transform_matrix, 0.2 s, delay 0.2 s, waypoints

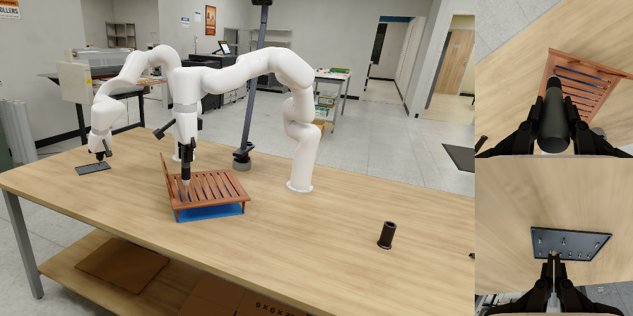R 388 -596 73, -11 -31 -94, 94 -34 0, 2. L 542 12 270, 1 0 -100, -50 -86 0, 32. Camera 1315 540 646, -85 -37 -38, -42 91 5
right matrix: 0.322 0.940 -0.113 0.388 0.888 -0.341 -0.309 -0.596 -0.329 -0.001 -0.944 0.073; gripper: 0.002
left matrix: 0.864 -0.503 0.005 0.542 -0.503 -0.864 -0.005 0.012 0.007 0.002 -1.000 0.270; gripper: 0.032

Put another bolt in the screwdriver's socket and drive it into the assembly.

right matrix: 0.273 0.959 -0.076 0.407 0.929 -0.283 -0.239 -0.570 -0.250 -0.005 -0.968 0.086; gripper: 0.000
left matrix: 0.862 -0.507 0.015 0.542 -0.507 -0.862 -0.008 0.012 0.017 -0.001 -1.000 0.265; gripper: 0.000
